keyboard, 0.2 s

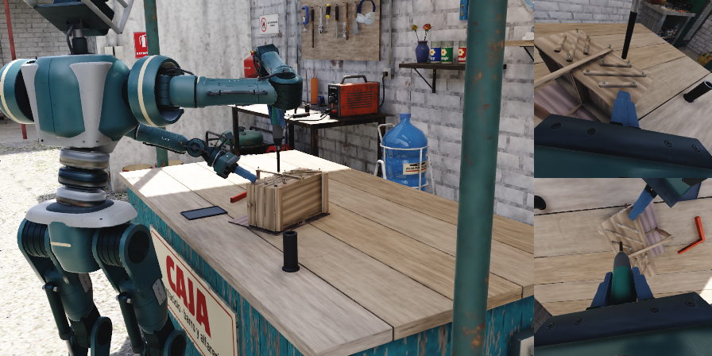R 26 248 1743, 13 99 8, -57 1 82, 32. L -60 431 1747, 86 47 -19, -22 1 -98, 0. Base. Camera 599, -1 24 97, 100 3 0

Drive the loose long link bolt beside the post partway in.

R> d9 f1 w40 x32
